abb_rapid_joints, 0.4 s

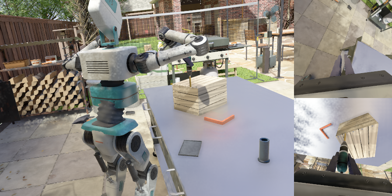R joints 118 68 -88 134 -97 116 -74, 387 -365 1100, 39 -43 -81, 74 67 0, 34. L joints 68 68 -40 117 -109 102 109, 489 373 1067, 48 10 -87, 83 -35 43, 12. Torso joints 349. Base. Camera -1069 -991 1380, 79 54 -29, 53 -84 -11
T_ROB_R: MoveAbsJ [117.9,67.8,-87.6,134.3,-97.4,115.8,-74.3], vmax, fine, tool0;
T_ROB_R: g_MoveTo 34.2;
T_ROB_L: MoveAbsJ [68.1,68.0,-39.8,117.2,-109.0,102.3,108.7], vmax, fine, tool0;
T_ROB_L: g_MoveTo 12.0;
Set_torso [348.8];
Set_base [0.0,0.0,0.0];

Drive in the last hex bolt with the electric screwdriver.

T_ROB_R: MoveAbsJ [120.1,67.5,-88.8,133.3,-95.9,115.7,-74.9], vmax, fine, tool0;
T_ROB_R: g_MoveTo 0.1;
T_ROB_L: MoveAbsJ [68.8,67.7,-39.7,116.9,-108.8,102.9,108.6], vmax, fine, tool0;
Set_torso [345.3];
Set_base [-0.1,0.0,0.0];
